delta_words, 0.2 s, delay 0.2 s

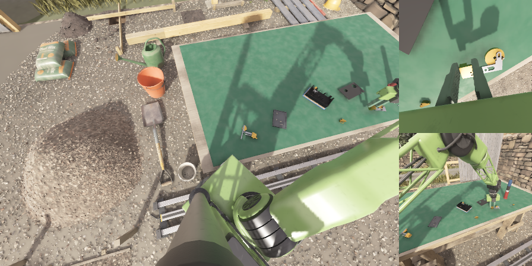R 1023 681 435, 9 100 -3, 98 -9 -18, 24. Base. Camera 713, 0 93 36, 100 0 0

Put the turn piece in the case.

R left 29 up 17 away 10 tipnear 2 ccw 32 tipleft 1 close 10 B500500500
